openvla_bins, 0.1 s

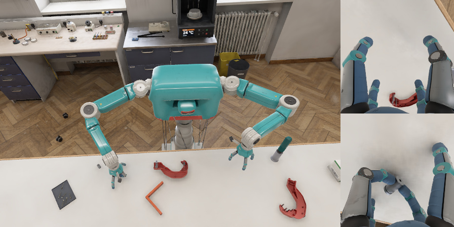R -317 386 1225, 3 66 75, -95 -20 22, 12, tips 0 -14 111, 77 0 121, 0 12 111, -76 0 121. L 403 255 1122, 4 67 74, -1 -74 67, 112, tips 0 64 126, 61 0 126, 0 -62 127, -62 0 127. Base. Camera 1930, -4 -67 -74

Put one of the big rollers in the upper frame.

128 122 122 128 128 128 0 128 128 128 128 128 128 128 128 128 128 128 128 125 128 127 128 119 124 158 128 123 128 121 128 127 128 136 127 136 128 127 128 128 128
